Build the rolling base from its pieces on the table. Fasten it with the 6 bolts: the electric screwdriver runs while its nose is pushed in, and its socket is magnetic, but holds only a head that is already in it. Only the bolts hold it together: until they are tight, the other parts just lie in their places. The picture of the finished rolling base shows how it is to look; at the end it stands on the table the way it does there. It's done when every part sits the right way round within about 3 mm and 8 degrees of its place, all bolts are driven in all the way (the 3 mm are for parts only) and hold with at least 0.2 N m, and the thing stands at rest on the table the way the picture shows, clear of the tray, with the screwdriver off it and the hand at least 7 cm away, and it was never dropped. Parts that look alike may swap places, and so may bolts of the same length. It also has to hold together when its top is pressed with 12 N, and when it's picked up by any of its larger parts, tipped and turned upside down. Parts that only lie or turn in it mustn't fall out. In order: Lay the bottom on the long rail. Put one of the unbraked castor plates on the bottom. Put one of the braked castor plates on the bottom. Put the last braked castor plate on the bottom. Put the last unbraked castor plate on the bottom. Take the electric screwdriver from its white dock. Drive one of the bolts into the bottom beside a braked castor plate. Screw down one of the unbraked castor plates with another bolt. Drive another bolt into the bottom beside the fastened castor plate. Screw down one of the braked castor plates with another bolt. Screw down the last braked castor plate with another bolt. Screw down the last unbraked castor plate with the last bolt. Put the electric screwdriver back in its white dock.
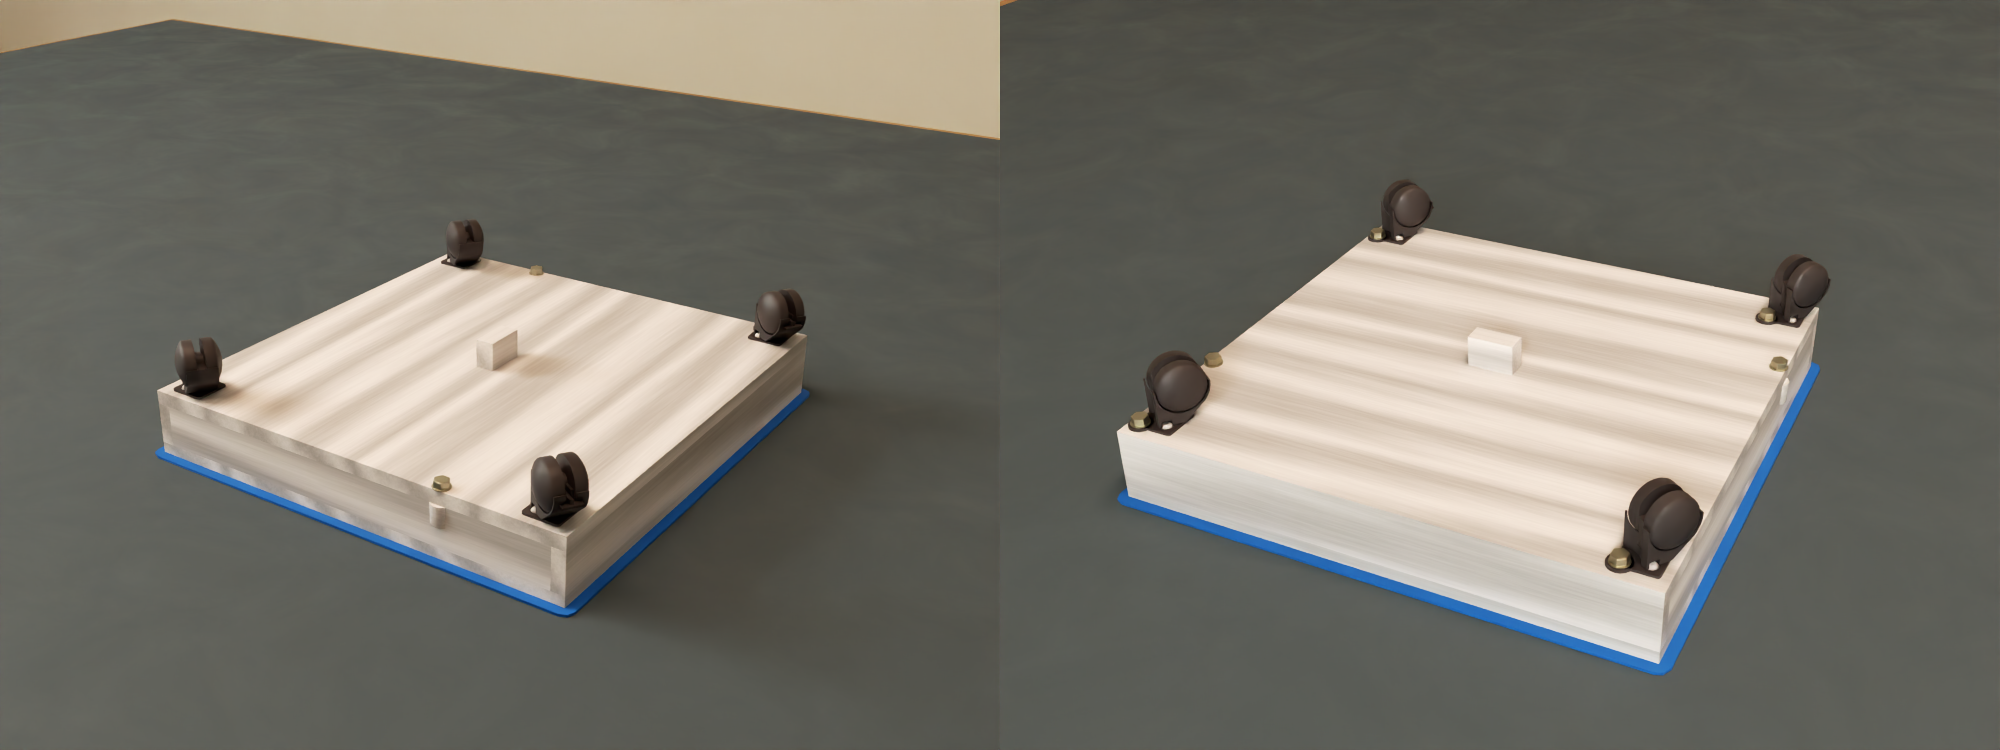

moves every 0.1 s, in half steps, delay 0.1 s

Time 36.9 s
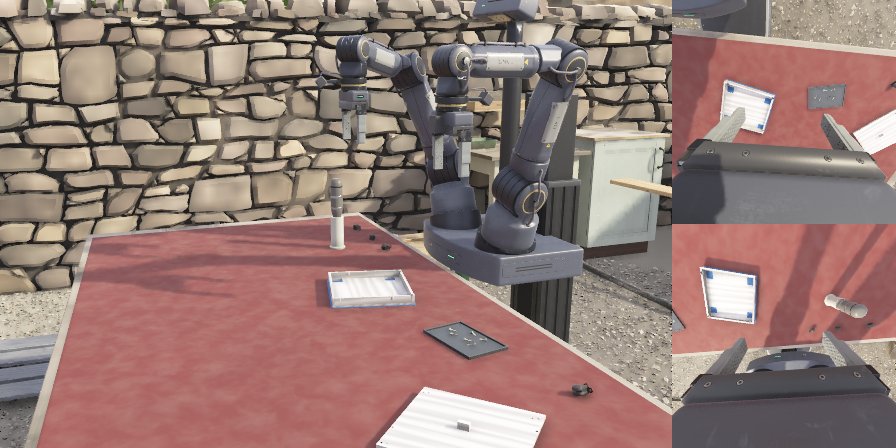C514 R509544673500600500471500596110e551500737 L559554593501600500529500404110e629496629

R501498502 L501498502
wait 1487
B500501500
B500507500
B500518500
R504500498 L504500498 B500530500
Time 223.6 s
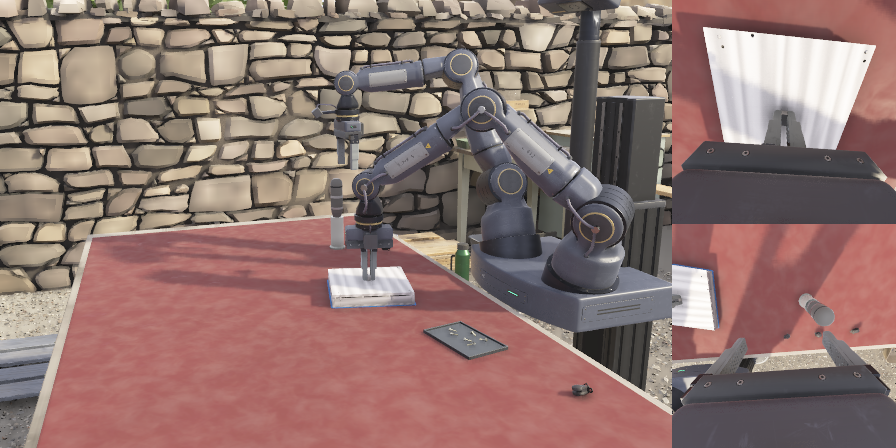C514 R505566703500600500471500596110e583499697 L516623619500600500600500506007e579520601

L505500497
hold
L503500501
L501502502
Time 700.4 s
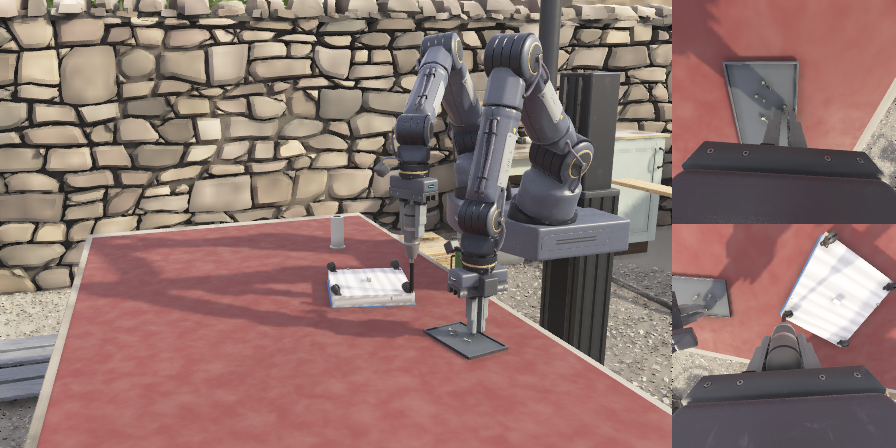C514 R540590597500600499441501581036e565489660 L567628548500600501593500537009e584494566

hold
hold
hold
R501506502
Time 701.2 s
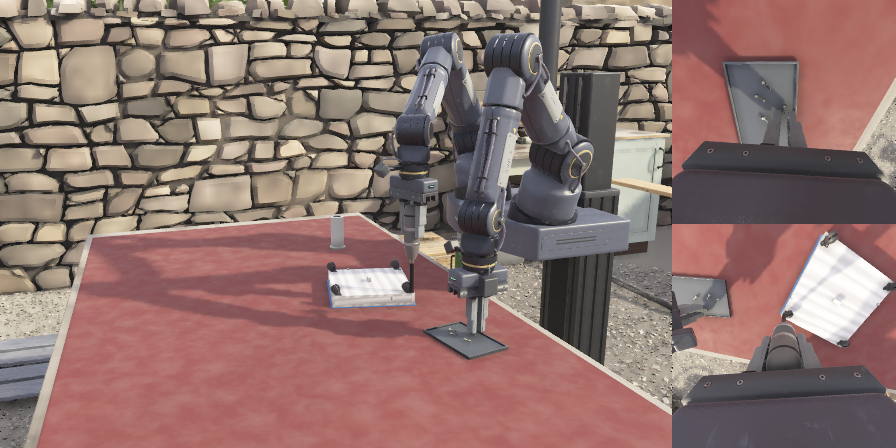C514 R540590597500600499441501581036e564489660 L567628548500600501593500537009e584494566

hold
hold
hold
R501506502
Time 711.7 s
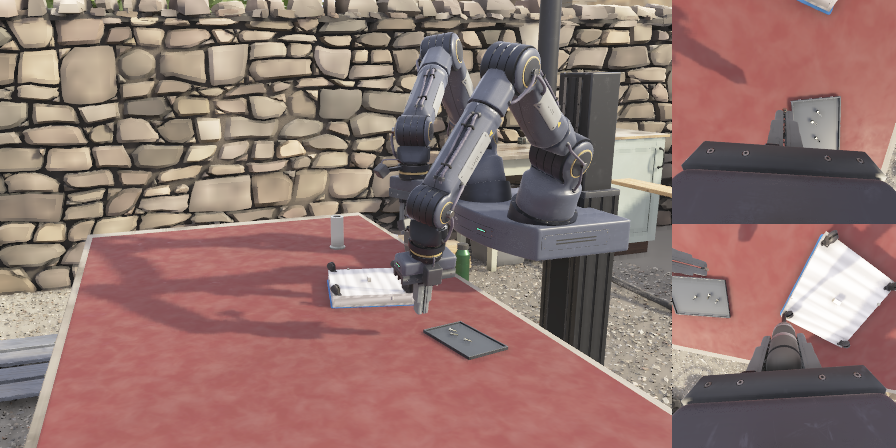C514 R540590597500600499441501581036e564489660 L536617550497596527596495529002e582499563

L407476556533510509500
L422480578534510511500
L438486595534508511500
L458490604531508510500
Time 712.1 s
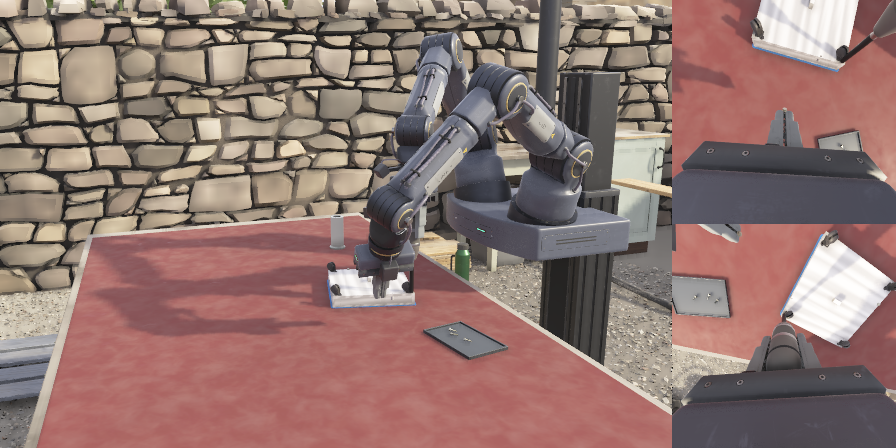C514 R540590597500600499441501581036e564489660 L517612563493587550598495521002e576509560

L471494613531508510500
L480498613528506509500
L484500613527506510500
L486504608524506509500
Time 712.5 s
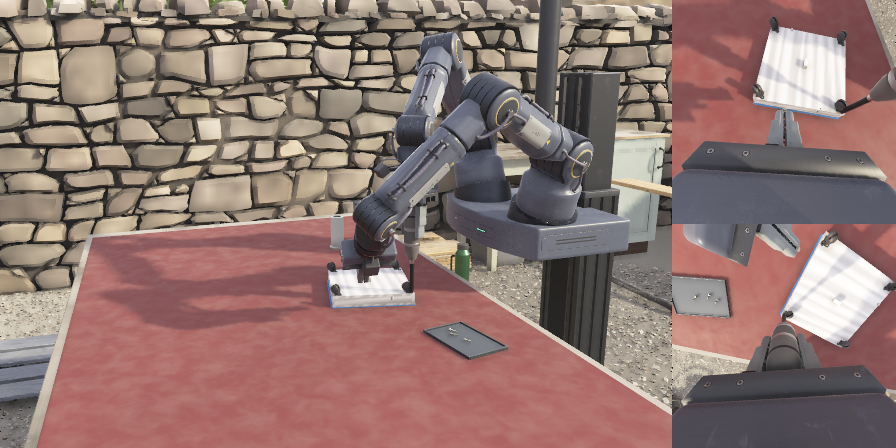C514 R540590597500600499441501581036e565489660 L510611587491573568599498515002e572514560

L488516587521504508500
L492538548
L498548519504500503500
L503540505
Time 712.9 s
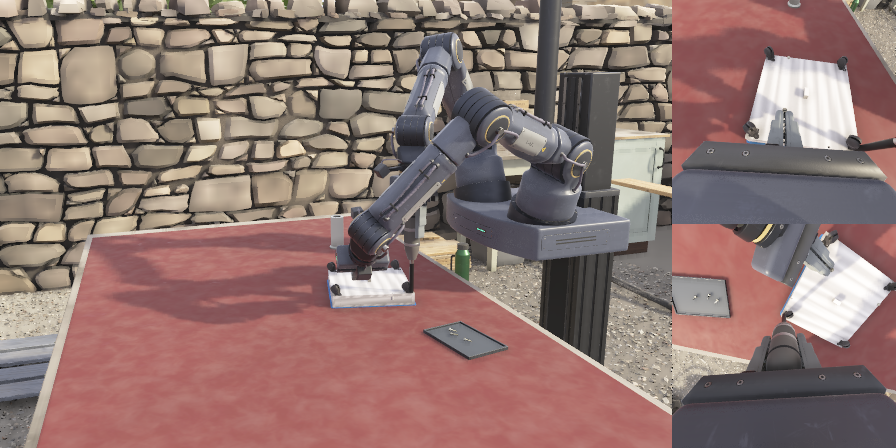C514 R540590597500600499441501581036e564489660 L508617602490564576599501512002e569521560

L503524501
L502514499
L501510502
hold
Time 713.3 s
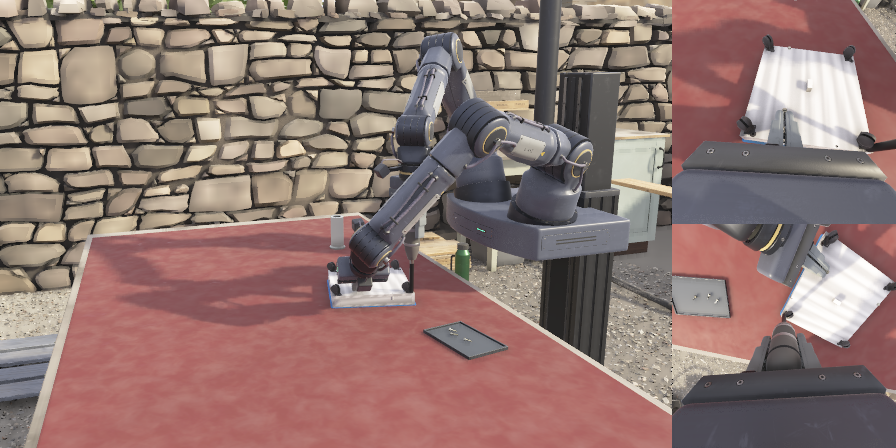C514 R540590597500600499441501581036e565489660 L508622602490563577599501512002e567526560

L501504502
hold
hold
hold
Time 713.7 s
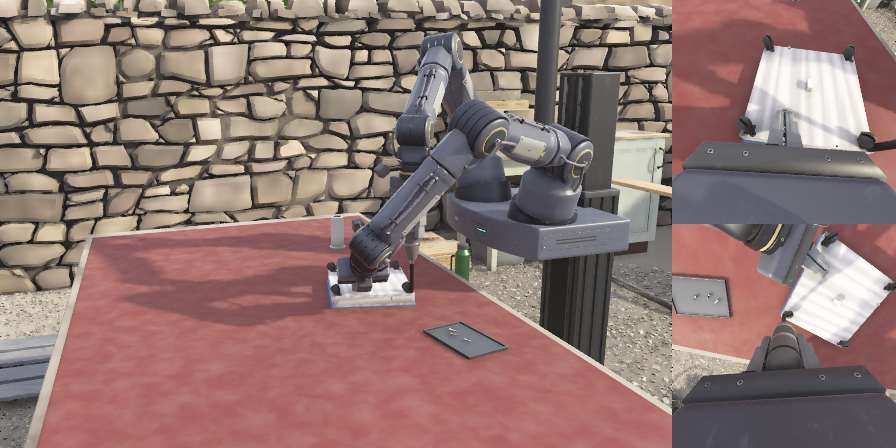C514 R540590597500600499441501581036e565489660 L508622602490563577599501512002e567527560

hold
hold
hold
hold
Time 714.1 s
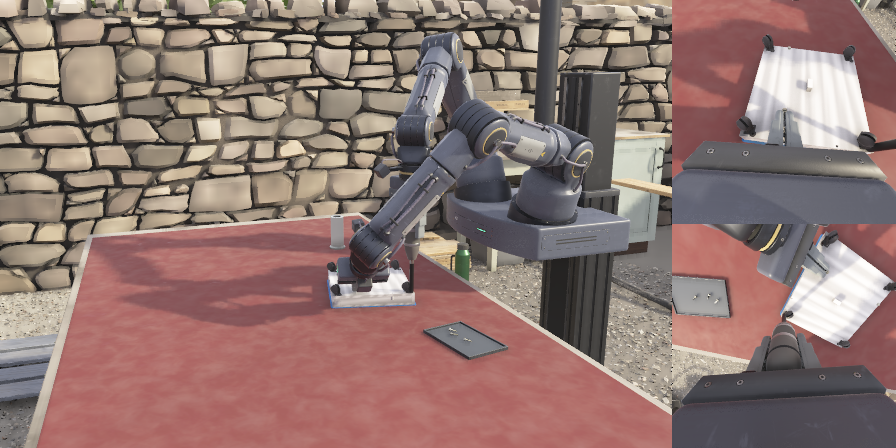C514 R540590597500600499441501581036e564489660 L508622602490563577599501512002e567527560

hold
hold
hold
hold
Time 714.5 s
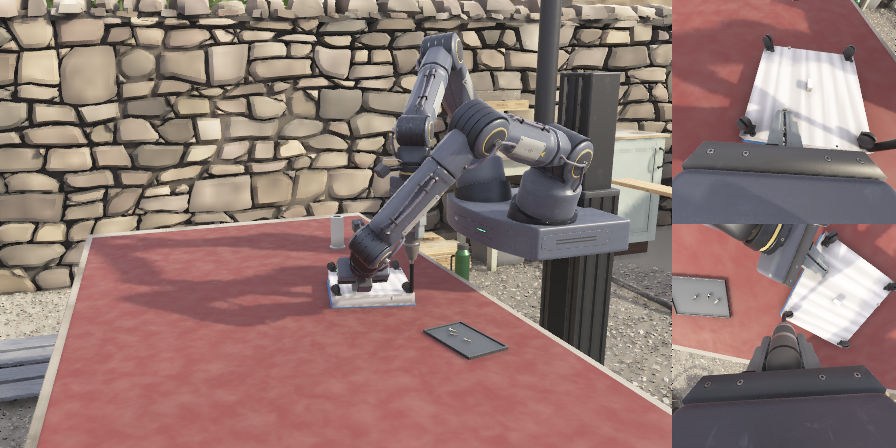C514 R540590597500600499441501581036e564490660 L508622602490563577599501512002e567527560

hold
hold
hold
hold
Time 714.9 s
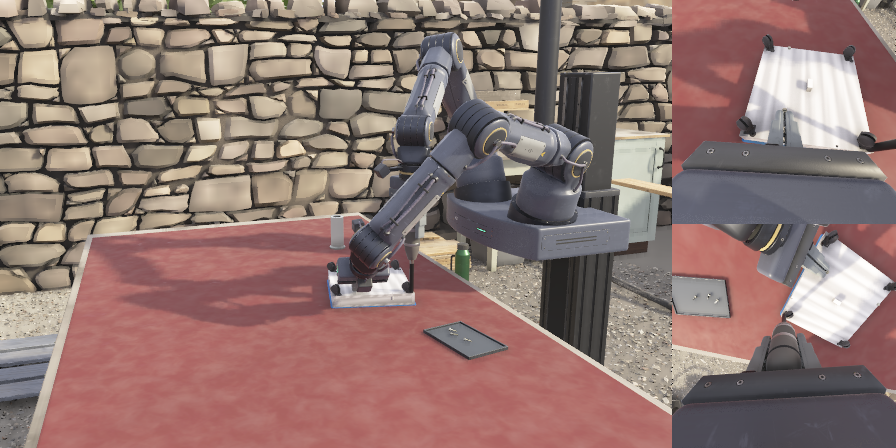C514 R540590597500600499441501581036e564490660 L508622602490563577599501512002e567527560

hold
hold
hold
hold
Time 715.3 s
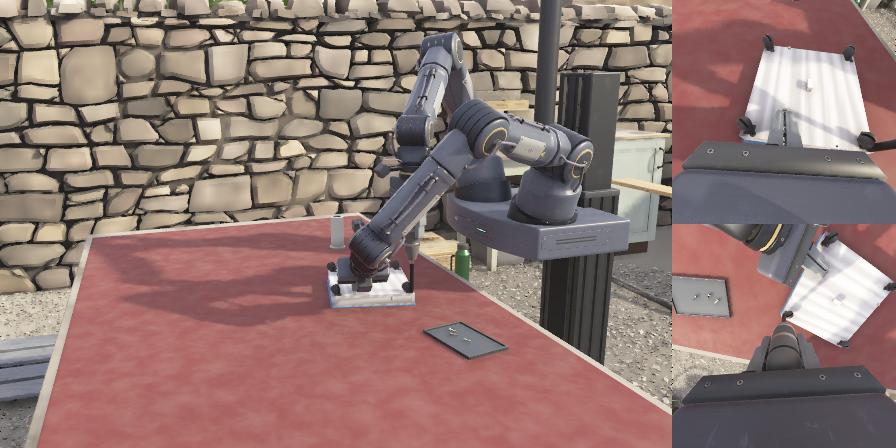C514 R540590597500600499441501581036e564490660 L508622602490563577599501512002e567527560

hold
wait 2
R501500502
R501488502
R501476502
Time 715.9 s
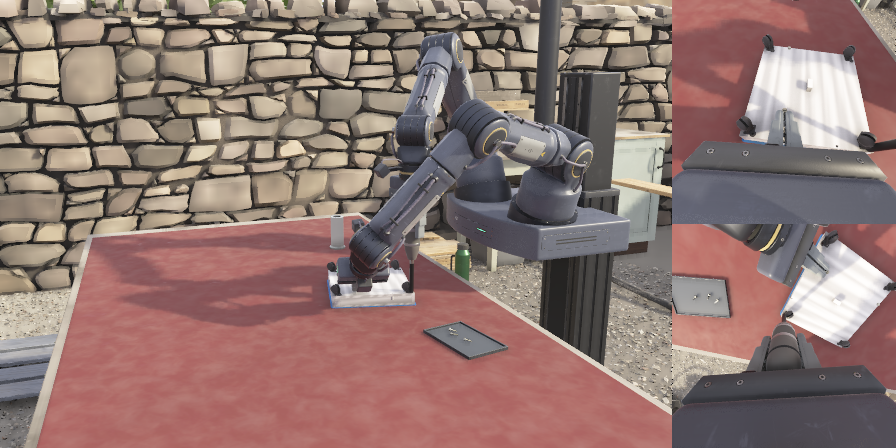C514 R540590597500600499441501581036e564489660 L508622602490563577599501512002e567527560

R501464502
R501456502
R502458504
R502470504
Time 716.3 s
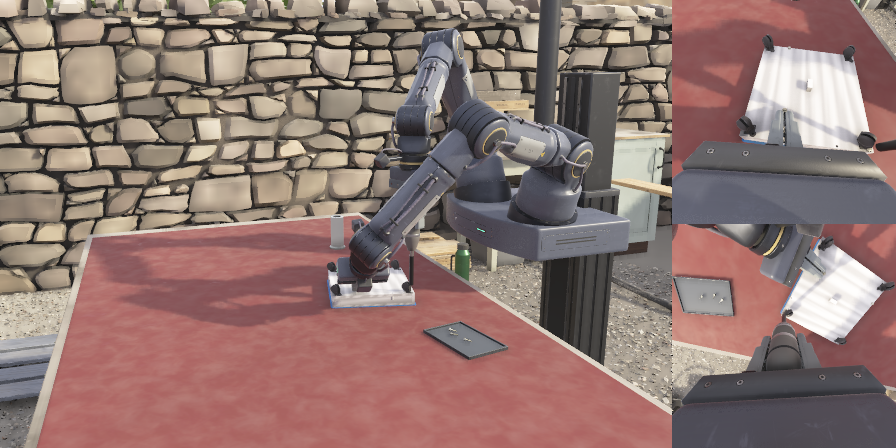C514 R540584597499600498441501581036e566487662 L508622602490563577599501512002e567527560

hold
hold
hold
hold
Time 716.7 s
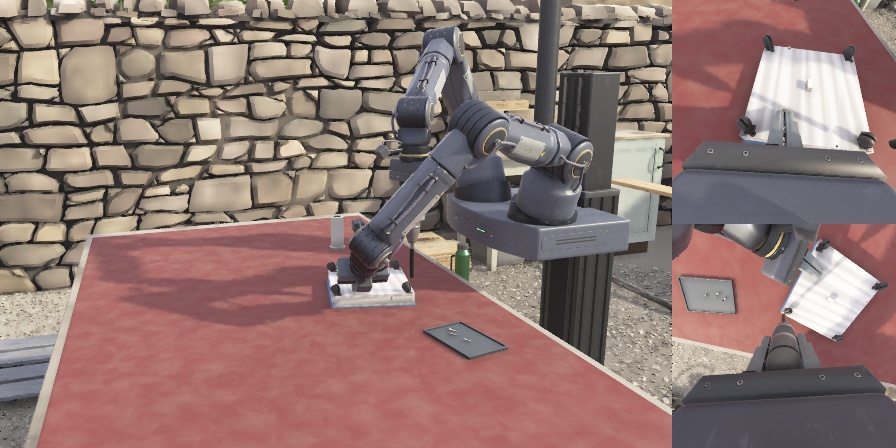C514 R540580598499600498441501581036e566485663 L508622602490563577599501512002e567527560

hold
hold
R501496502
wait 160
R498488505498498501500 L501496502
R488470512496496500500 L504478503500500500500
R479446521491494500500 L513458505504500500500
R470426531488490499500 L529446506513500500500
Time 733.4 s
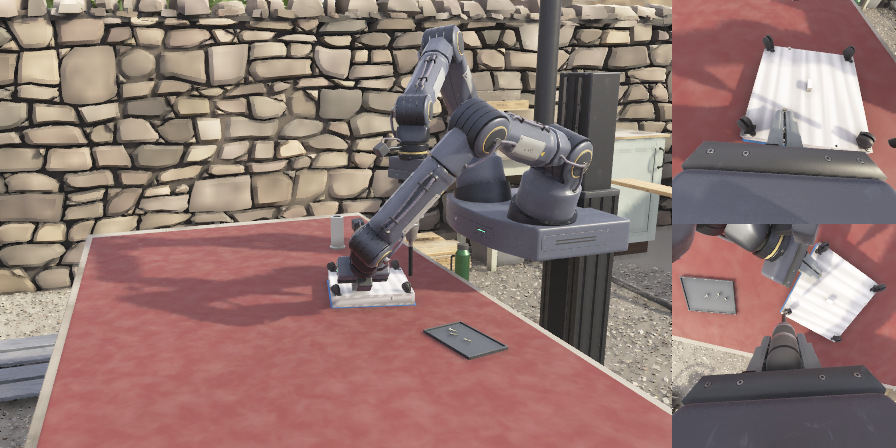C514 R539578598499600497440502580036e566484665 L508621602490563577599501512002e568525560

R467416538486488498500 L540448506519500502500
R460416538484488499500 L537458503519500502500
R454430543480486500500 L527472501514502502500
R444458555477484502500 L514486502
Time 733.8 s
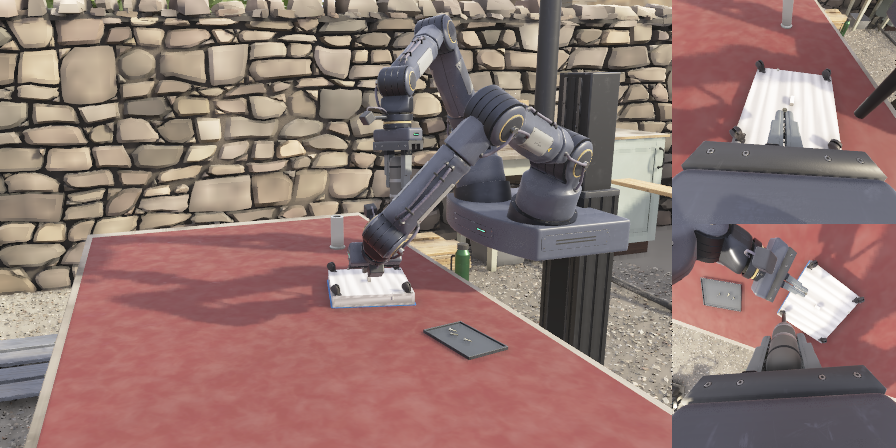C514 R531561605501599487433511574036e563477680 L515610603489554583599501513002e575520555

R436488561474482501500 L504494503502500499500
R439516555476482500500 L500498504
R453536537483486501500
R474546514490492502500
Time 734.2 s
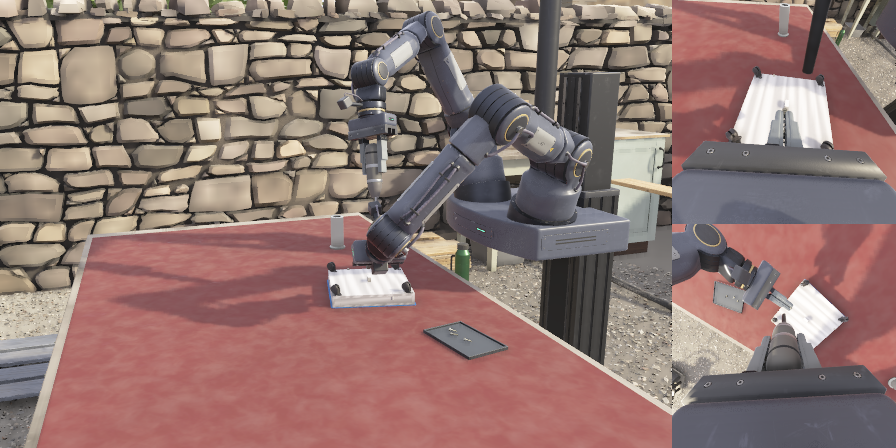C514 R518558616504595470425523562036e556475696 L516609603489551585599501512002e576520554

R494546496
R501540488498500501500
R503528492
R503512496
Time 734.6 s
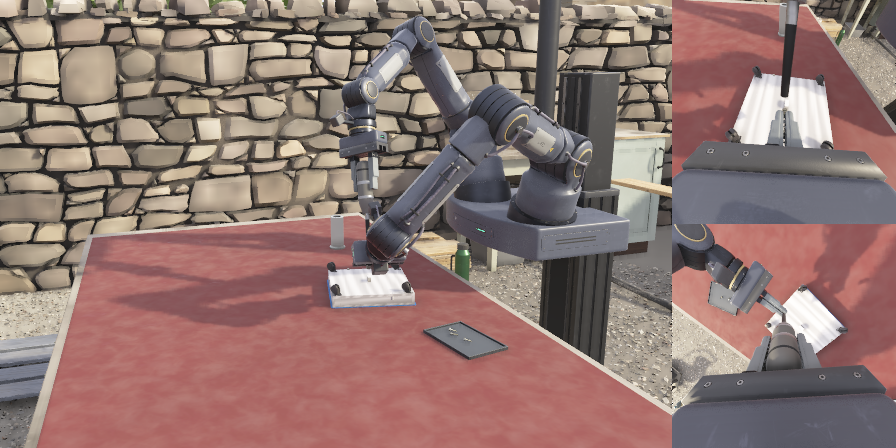C514 R515569616504594465422525558036e551478695 L517609603489551585599501512002e576520554

R503500501
hold
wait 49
R502498504
R504502503
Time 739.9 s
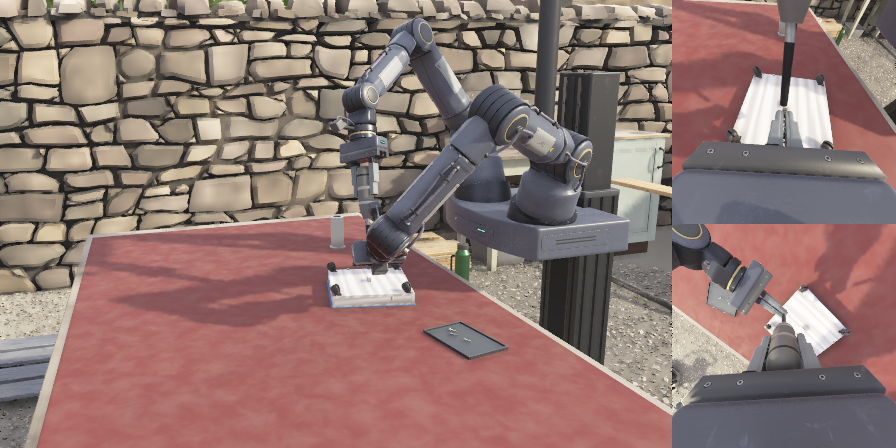C514 R515571616504594465422525558036e551479694 L516609603489551585599501512002e576520554

R504504505
R504506505
R504506503 L503496501
R503506501
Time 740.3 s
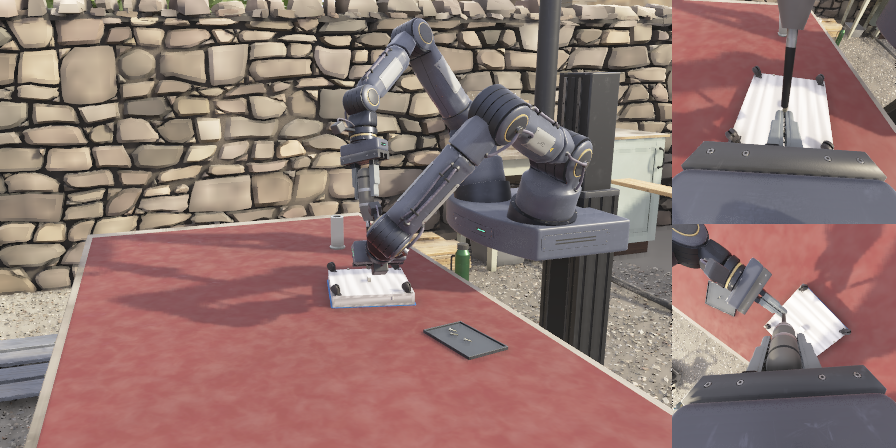C514 R515572616504594465422525558036e550479694 L516609603489551585599501512002e576520554

L501498502
R503500501
R503500501
R503500505
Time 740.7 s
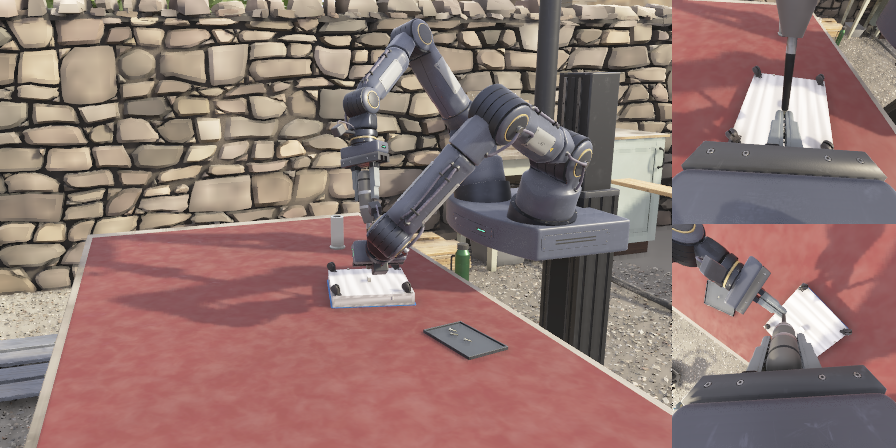C514 R515573616504594465422525558036e550480694 L516609603489552585599501512002e576520554

hold
R496498502
R496498497
R502496495
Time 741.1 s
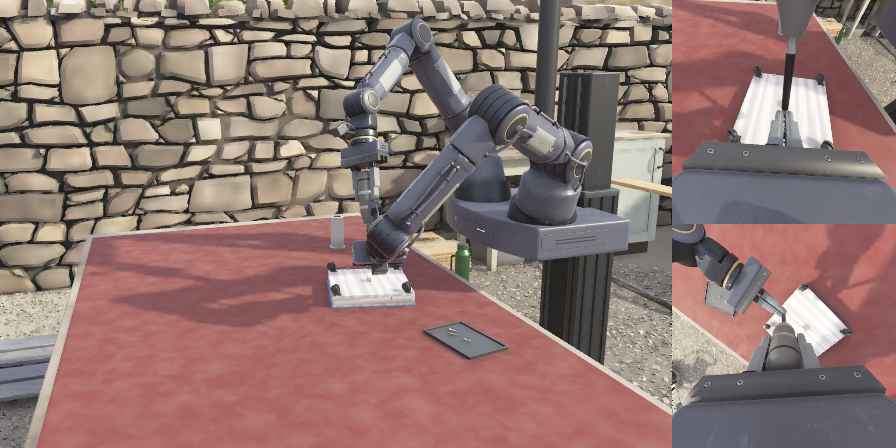C514 R515573616504594465422525558036e550480694 L516609603489552585599501513002e576520554

R508496498
R507500506
R502502510
R495500504
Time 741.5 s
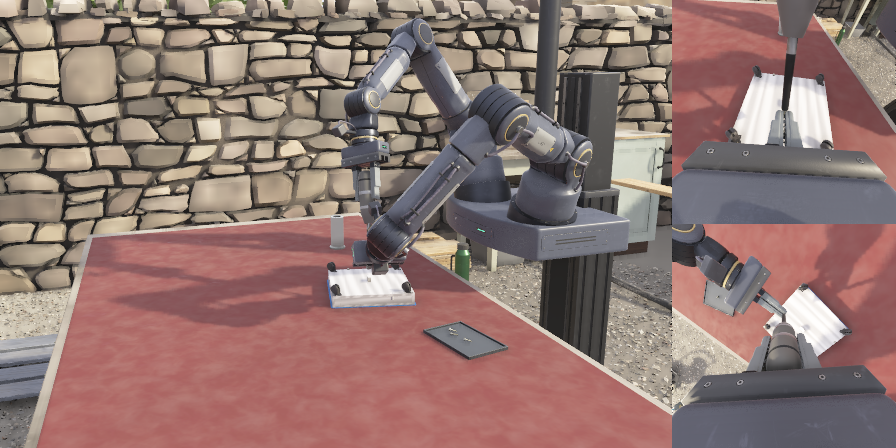C514 R516573616503594465422524558036e550479694 L517609603489552585599501512002e576520554

R495498498
R504496494 L503496501503500501500
R509496496498506501500
R505498502497518495500
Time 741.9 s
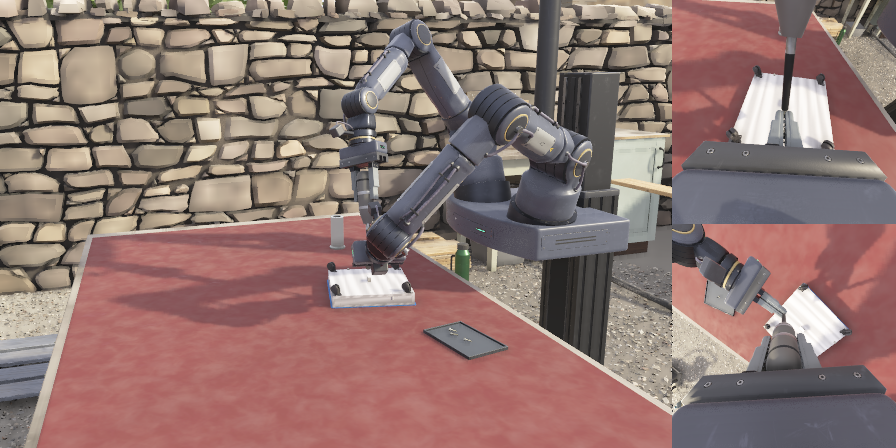C514 R515573616505594466422525558036e550480694 L516609603489551585599501513002e576520554

R500500504499530487500
R499500503500536485500
R501500502500536487500
R503498501501536488500
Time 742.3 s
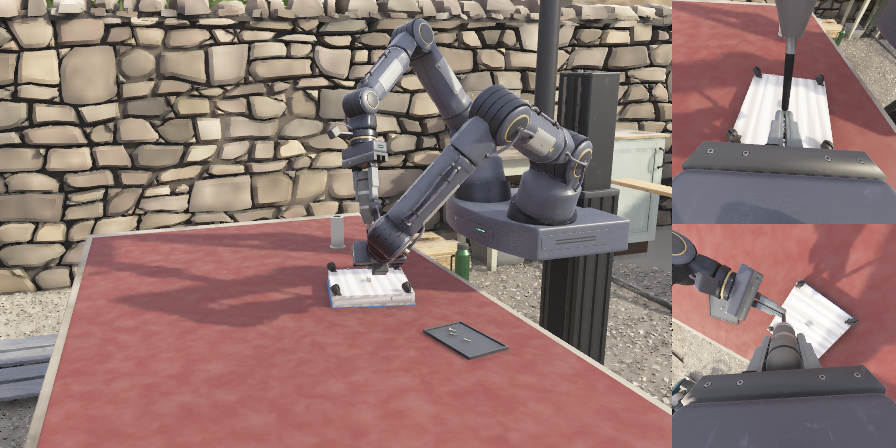C514 R515573616505594465437530572036e551479693 L517609603489551585599501512002e576520554

R501496502501536488500
R501498502500536487500
R501498502499530489500
R501498502500516496500
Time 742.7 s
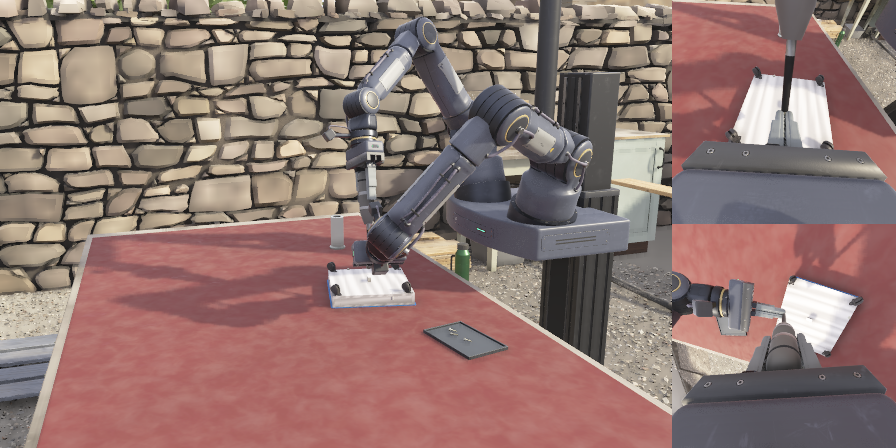C514 R515574616504594465462534586036e553479691 L517609603489551585599501513001e576520554

hold
R501498502
hold
hold
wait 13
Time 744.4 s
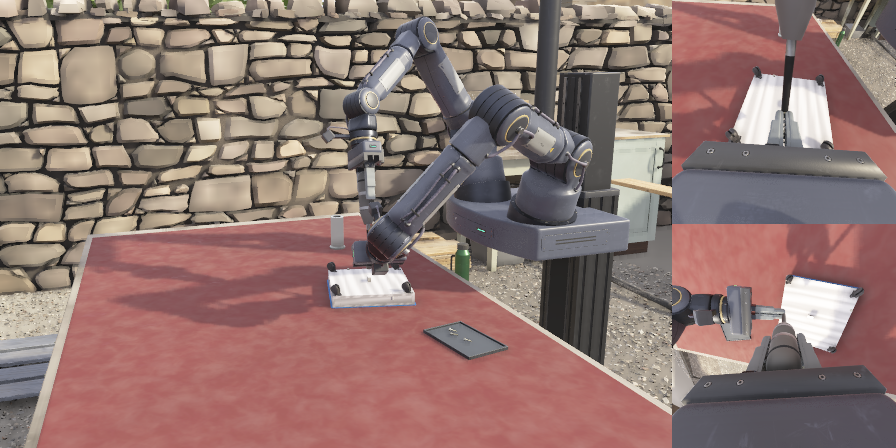C514 R515574616504594465468535588036e553478690 L517609603489551585599501513002e576520554

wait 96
L501500502500500500514
L501500502500500500508
hold
hold
hold
hold
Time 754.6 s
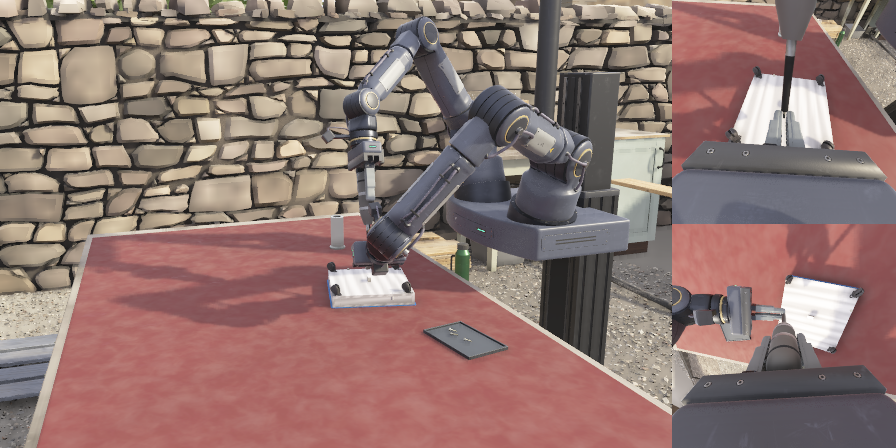C514 R515574616504594465468534588036e553478690 L516609603489551585599501513010e576520554

L503496501
R503482505 L506490489497500499500
R504466509503498501500 L509480472496498497500
R514474491509490505500 L523476454488492488500
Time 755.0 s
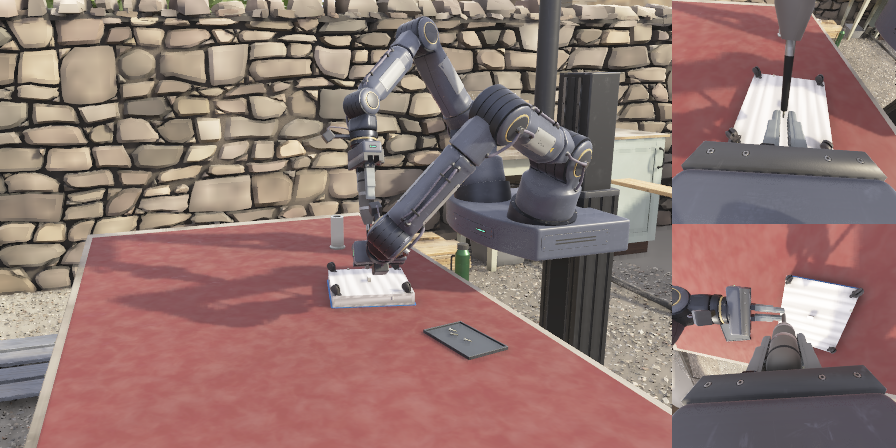C514 R515573616504594465468534588036e554478691 L517608602489551585599500513009e576519554

R529496467517482508500 L543476440476486478500
R538512449525476511500 L558472426468480469500
R537516447525476511500 L567472420462474465500
R538518445526474508500 L571478416457468465500
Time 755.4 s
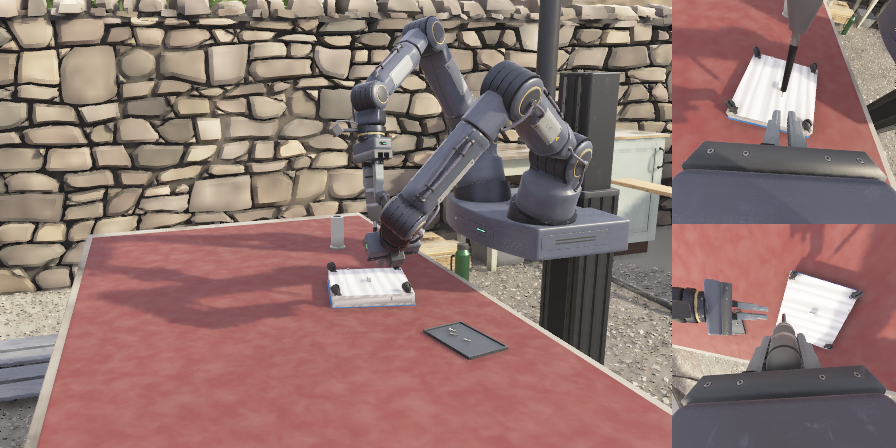C514 R520571610502597477457522587036e557479682 L525603589490565575597489523009e583506556

R537518447525474506500 L572486418458466467500
R532524454520478506500 L572502413457464469500
R521532468513484505500 L570518414457462474500e521462526
R512536483507490501500 L569534415459462477500
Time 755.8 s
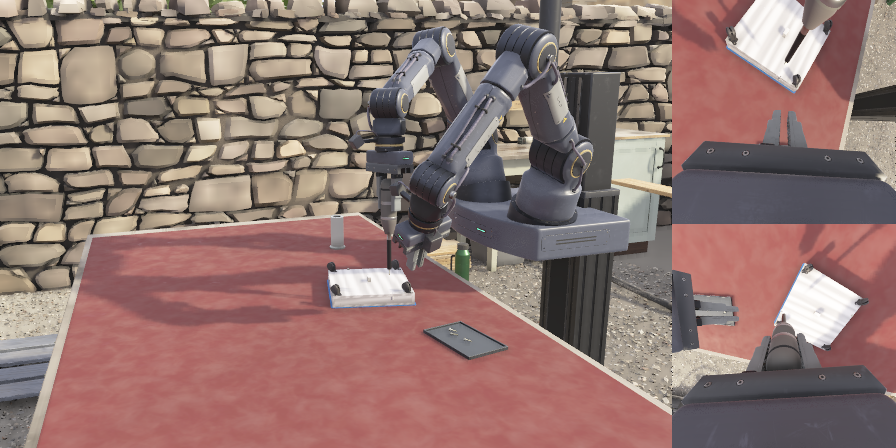C514 R528576599500600495441503581036e561487666 L540601570493587550583478551009e590490565

R506534495 L568548418458462482500
R501520502 L563556422459464484500
L560558426461464487500
L552560436467470491500
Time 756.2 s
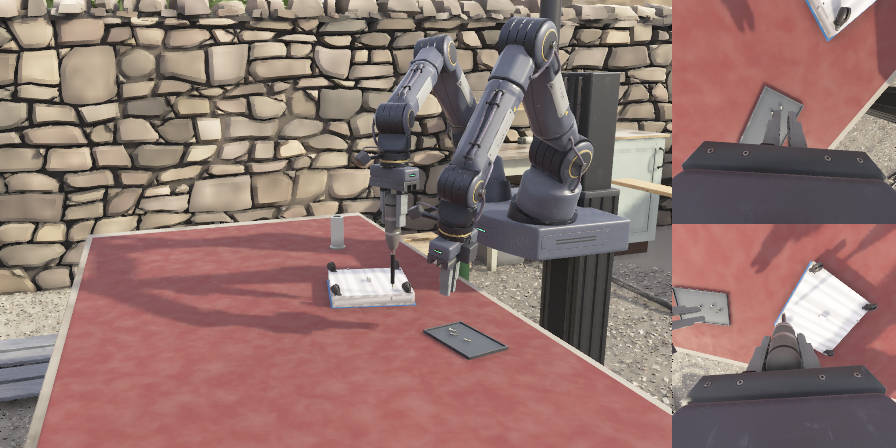C514 R529584596499600499437501578036e561491660 L554611552496598520561486578009e590487568

L542562452473476495500
L525556473483486497500
L512546492
L503528501
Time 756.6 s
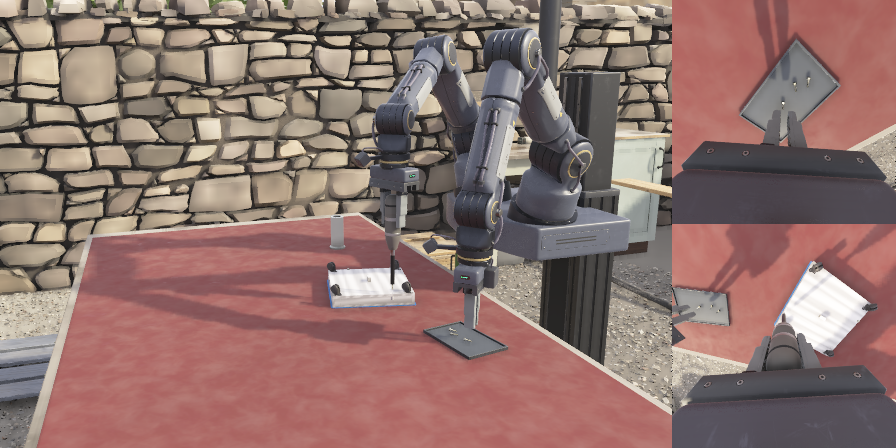C514 R529584596499600499437501578036e561491660 L563624542499600501546499589009e583493567

hold
hold
hold
hold
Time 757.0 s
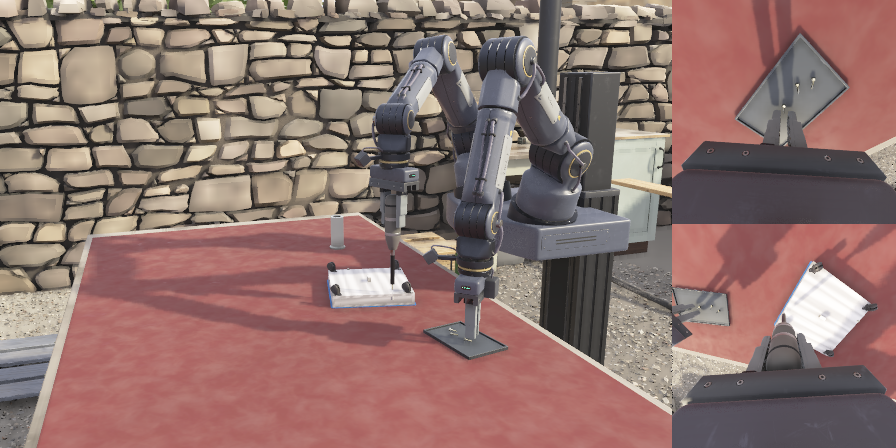C514 R529584596499600499437501578036e561491661 L563627541499600500546500589009e582496566

hold
hold
hold
hold
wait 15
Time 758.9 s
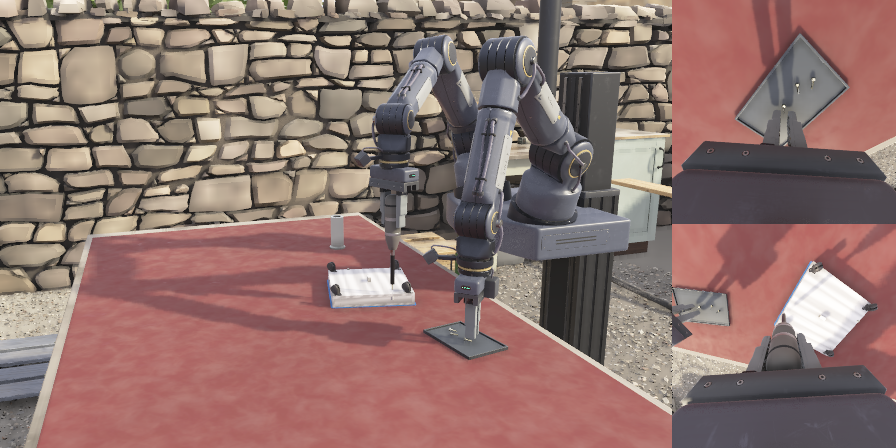C514 R529584596499600499437501578036e561491661 L563627541499600500546500589009e582496566

hold
hold
hold
hold
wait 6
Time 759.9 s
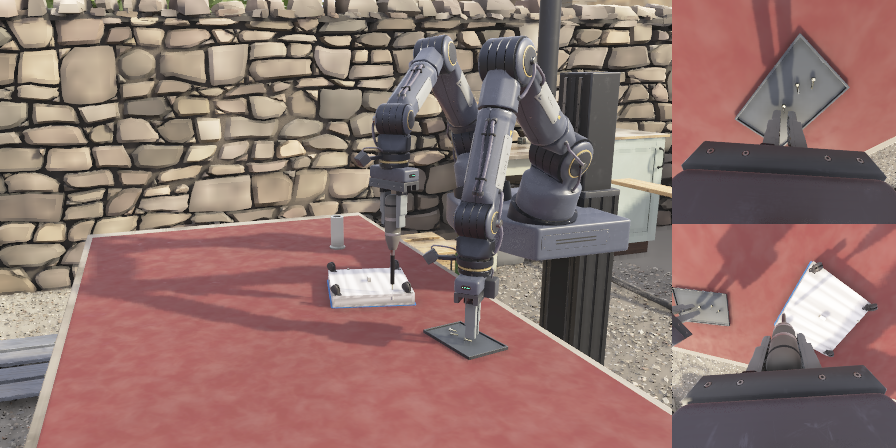C514 R529584596499600499437501578036e561491661 L563627541499600500546500589009e582496566

hold
hold
hold
hold
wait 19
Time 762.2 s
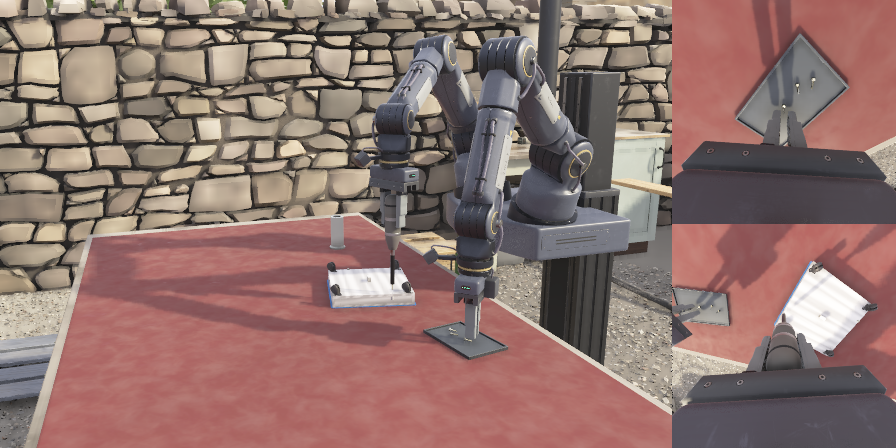C514 R529584596499600499437501578036e561491661 L563627541499600500546500589009e582496566

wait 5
R502498504
R502500504
R500504504
R500506504
R502506504
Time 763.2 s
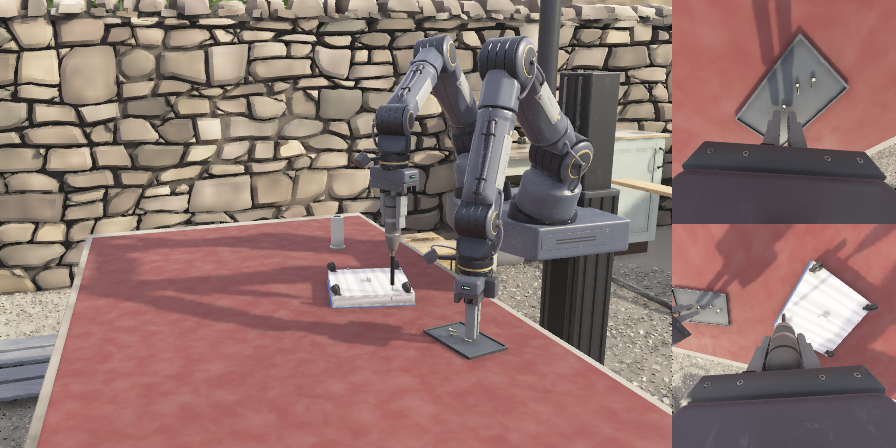C514 R529584596499600499437501578036e560491660 L563627541499600500546500589009e582496566

R504502503
R501502502 L501498502
R501500502
R501500502
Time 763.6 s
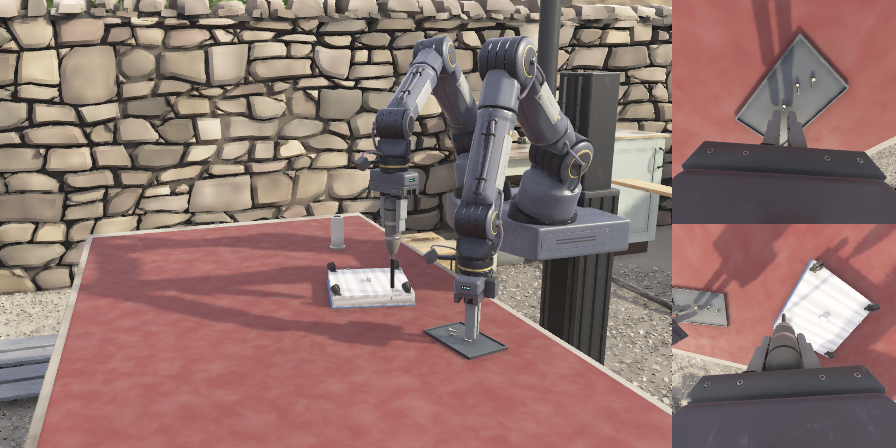C514 R529586596499600499437501578036e560492660 L563627541499600500546500589009e582496566

R502500504
R501500502
R501500502
R501502502
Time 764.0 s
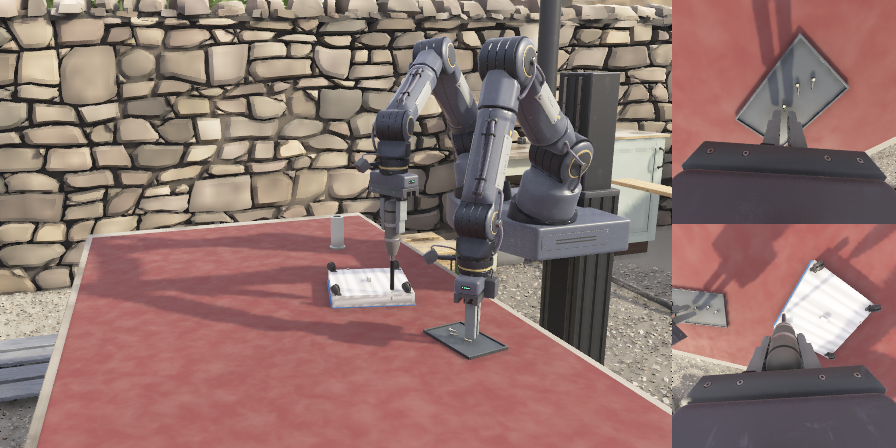C514 R529587596499600499437501578036e560492660 L563627541499600500546500589009e582496566

hold
hold
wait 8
R502498504
R502500504
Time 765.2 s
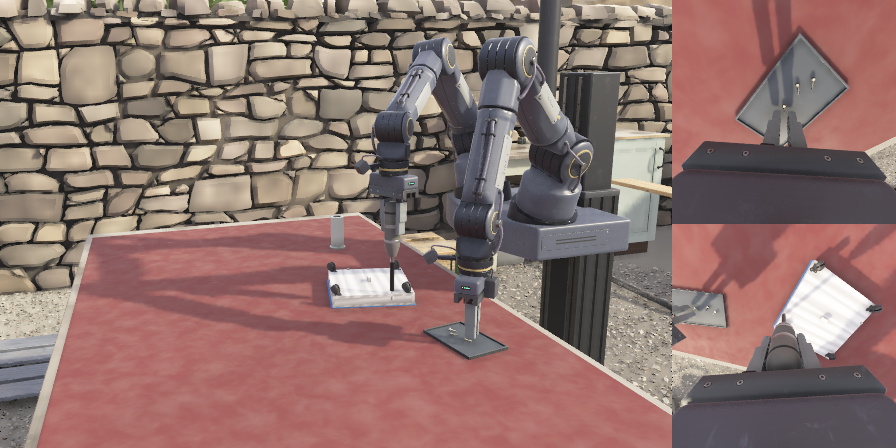C514 R529588596500600499437501578036e560492659 L563627541499600500546500589009e582496566

hold
R502500504
R500500504
hold
R499500503
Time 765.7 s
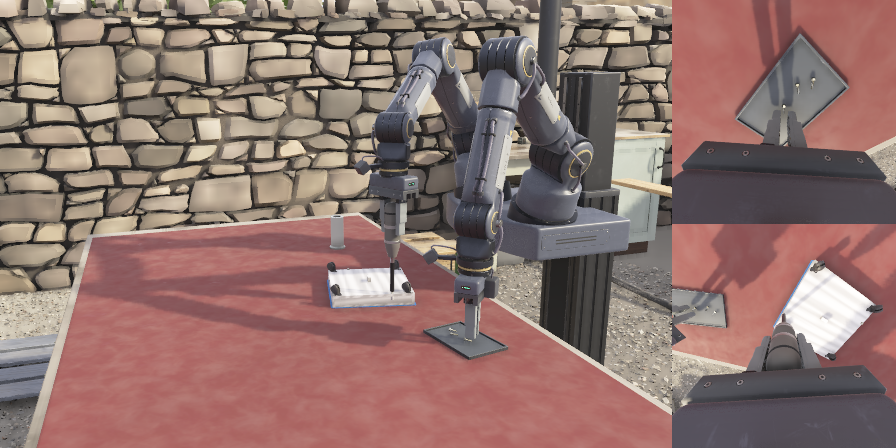C514 R529588596499600498437501578036e560492660 L563627541499600500546500589009e582496566

R498498501
R500498500
R503498501
hold
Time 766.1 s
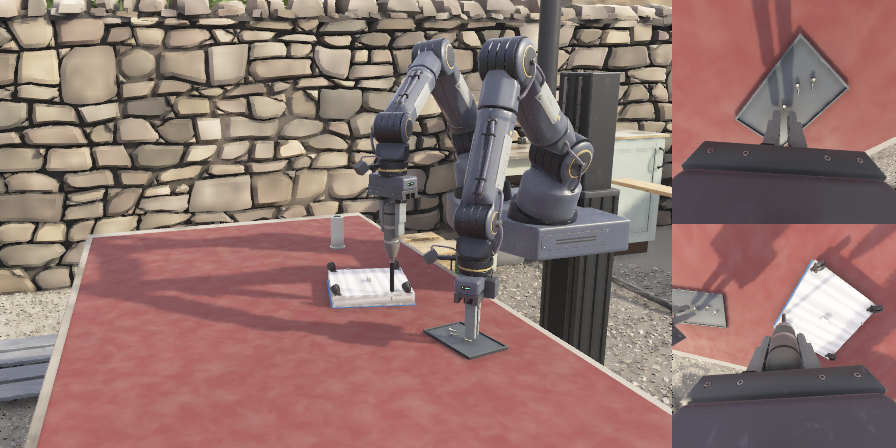C514 R529588596500600499437501578036e559493659 L563627541499600500546500589009e581496566

R504498503
R502498504
hold
R499498503
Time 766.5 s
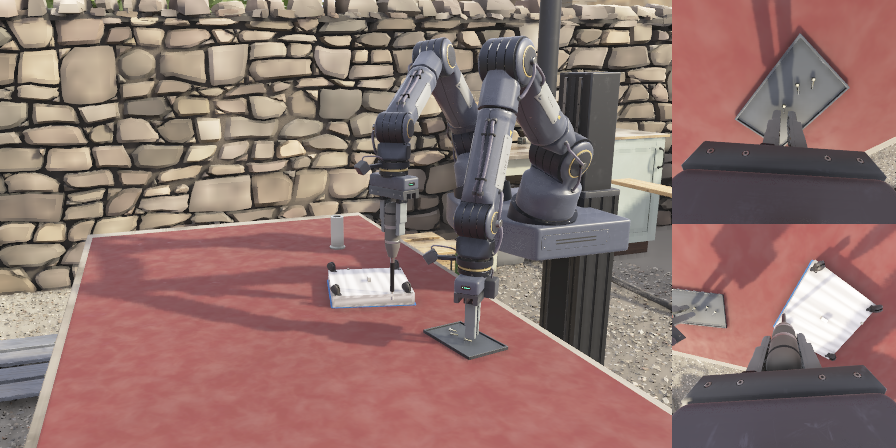C514 R529588596499600499437501578036e560492659 L563627541499600500546500589009e581496566

hold
hold
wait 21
R502500504
R502502504
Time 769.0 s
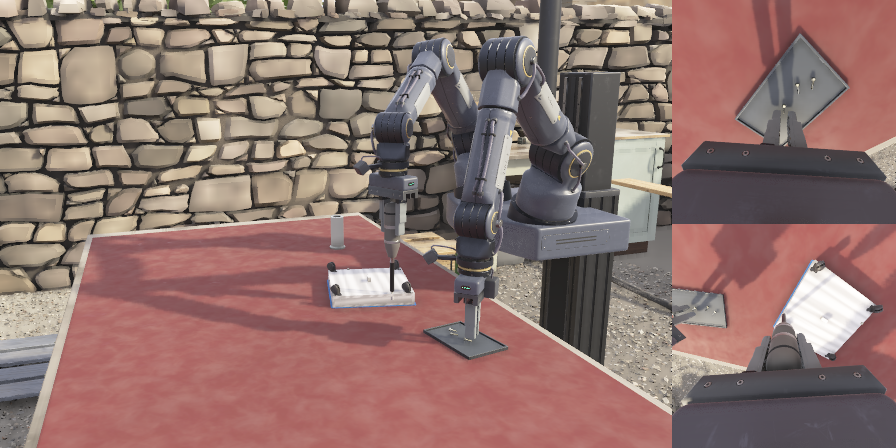C514 R529588596500600499437501578036e559493659 L563627541499600500546500589009e582496566

R501506502
hold
hold
R502504504
